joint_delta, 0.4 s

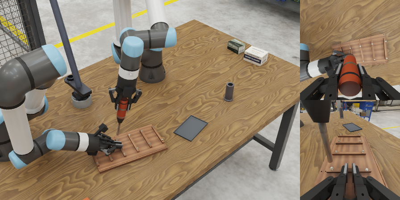R joints 3 38 151 219 34 125, 395 -69 43, 24 84 -49, 96 -28 0, 10. L joints 33 4 107 112 78 3, 379 -7 218, -9 -19 -98, 49 85 -21, 37. Camera 1312 -627 1140, -60 49 -63, 65 76 -2

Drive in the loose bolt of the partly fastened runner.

R502501499496505499501 L503507517524500503463
